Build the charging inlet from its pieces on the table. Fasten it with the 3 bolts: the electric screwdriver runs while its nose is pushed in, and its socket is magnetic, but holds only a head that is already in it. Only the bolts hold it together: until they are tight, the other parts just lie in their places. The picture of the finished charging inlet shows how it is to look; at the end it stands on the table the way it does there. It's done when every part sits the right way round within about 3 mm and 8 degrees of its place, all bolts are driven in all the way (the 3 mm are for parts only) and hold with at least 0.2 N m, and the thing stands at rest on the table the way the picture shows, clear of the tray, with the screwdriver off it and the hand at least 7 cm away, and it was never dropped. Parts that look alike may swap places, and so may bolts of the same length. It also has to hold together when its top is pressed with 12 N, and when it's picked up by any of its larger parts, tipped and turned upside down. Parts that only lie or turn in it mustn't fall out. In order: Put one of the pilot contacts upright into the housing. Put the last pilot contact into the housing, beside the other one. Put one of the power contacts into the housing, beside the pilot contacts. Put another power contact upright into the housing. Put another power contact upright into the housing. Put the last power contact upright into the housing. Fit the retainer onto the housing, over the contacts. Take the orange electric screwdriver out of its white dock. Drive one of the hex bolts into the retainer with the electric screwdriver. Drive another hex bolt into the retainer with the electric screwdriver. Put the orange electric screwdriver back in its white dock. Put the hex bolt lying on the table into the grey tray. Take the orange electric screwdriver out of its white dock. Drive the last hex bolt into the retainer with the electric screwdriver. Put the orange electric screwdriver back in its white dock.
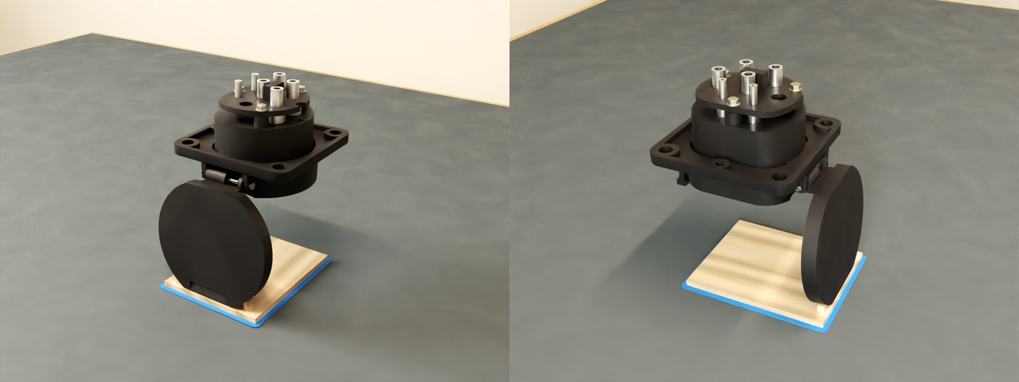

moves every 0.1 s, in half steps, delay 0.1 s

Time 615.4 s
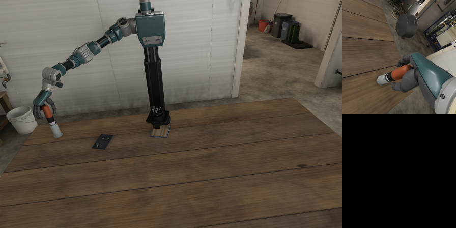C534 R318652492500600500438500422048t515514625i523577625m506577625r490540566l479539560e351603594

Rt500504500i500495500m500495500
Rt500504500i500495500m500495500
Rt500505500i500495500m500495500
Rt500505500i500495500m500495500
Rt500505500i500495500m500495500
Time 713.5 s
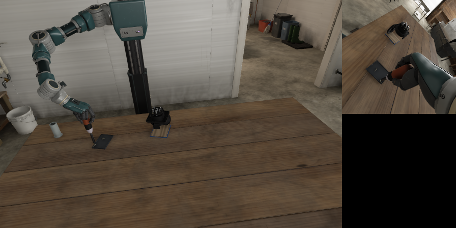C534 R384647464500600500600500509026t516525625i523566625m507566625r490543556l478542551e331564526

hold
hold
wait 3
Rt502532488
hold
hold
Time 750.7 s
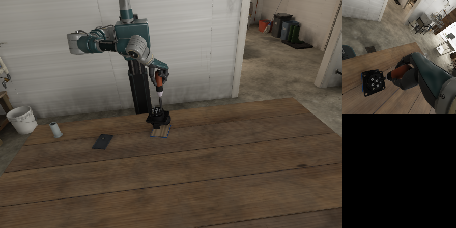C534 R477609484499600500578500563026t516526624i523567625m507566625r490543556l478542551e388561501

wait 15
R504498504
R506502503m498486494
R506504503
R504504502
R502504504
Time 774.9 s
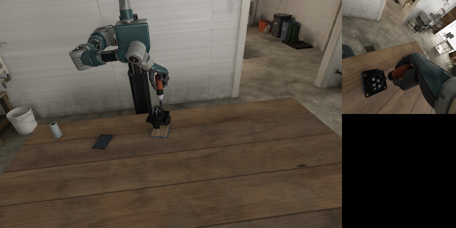C534 R477615485500600500579500561026t515526624i524567625m506567625r490543556l478542551e387579500

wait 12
R502498504
R502492504
R502486502
R502476502t504530489
R502470504m499484493
R502470504
R502474502
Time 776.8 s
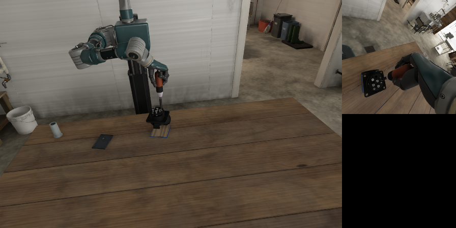C534 R477610485500600500579500561026t516526624i524567625m506567625r490543556l478542551e387576500

R502480502t502530489
R502486502m500485494
hold
hold
hold
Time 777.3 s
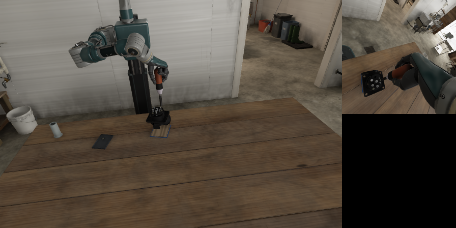C534 R477607485500600500579500561026t516526624i524567625m506567625r490543556l478542551e388575500

hold
Rt501530489
R502492504e502490500
R502480504e502478500
R502466502e502466500
R502454502e502456500
R502444502e502446500
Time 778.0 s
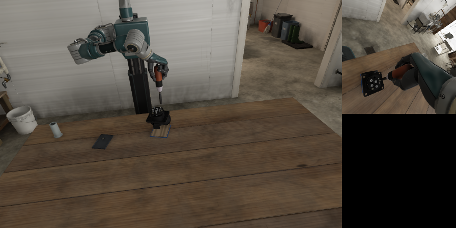C534 R477601485500600500579500561026t515526624i524567625m506567625r490543556l478542551e388568500

R502436504e502440500
R502430504e502434500
R502430502e502432500
R502432502e502434498
R502438502e502440498
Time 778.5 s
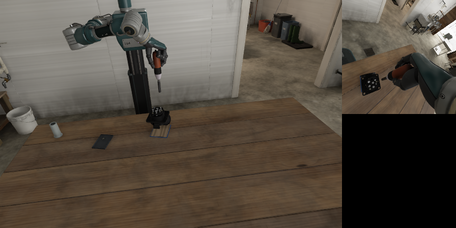C534 R477583485500600500579500561026t515526624i524567625m506567625r490543556l478542551e388551500

R502446504e502450498
R502456504e502460496
R502470504
R502486502e502486498
hold
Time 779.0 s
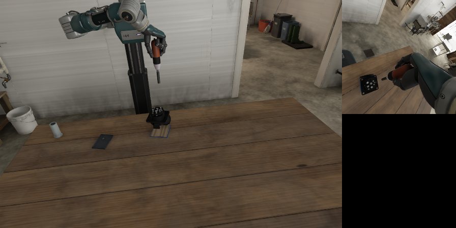C534 R477574485500600500579500561026t515526624i524567625m506567625r490543556l478542551e388542500

hold
Ri497485495
hold
hold
R498496504
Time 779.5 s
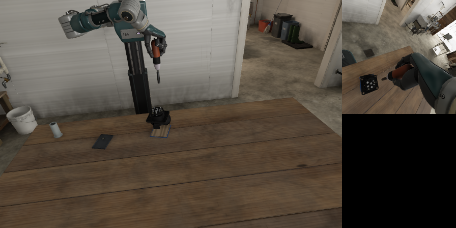C534 R477574485500600500579500561026t515526624i523567625m506567625r490543556l478542551e388541500

R490500501500502500500
R478506500500504500500
R464518500500508500500
R450532499500510500500
R438548496502512500500
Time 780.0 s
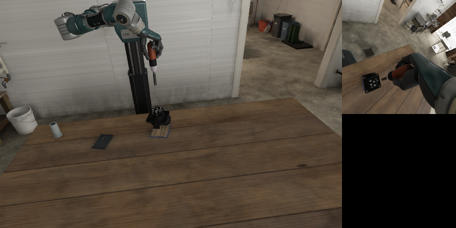C534 R470579484500600500582500557026t515526624i523567625m506567625r490543556l478542551e379545501

R434560493502514500500e428534513
R432566493500514500500
R432566495500514500500
R432564497500514500500e433532526
R432562497500514500500
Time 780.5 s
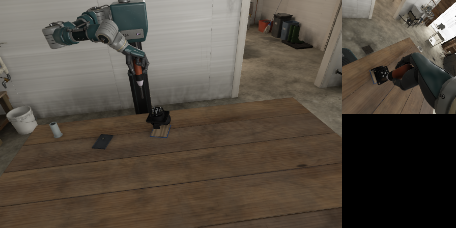C534 R451596482500600501589499546026t515526624i523567625m506567625r490543556l478542551e360554506

R430560495500514500500
R428560497500514500500
R428556495500514500500e440522534
R428556497500514500500
R426556495500514500500
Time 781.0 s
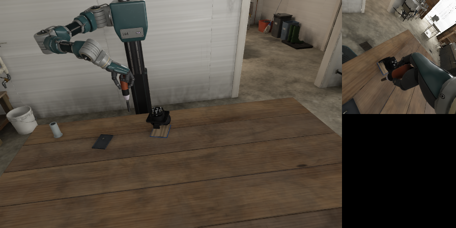C534 R431613480501600501594499534026t515526624i523567625m506567625r490543556l478542551e343561515

R426556493500514500500
R430560493500516500500e458516538
R434562493500516500500
R436566496500516500500
R436568496500516500500t502529489
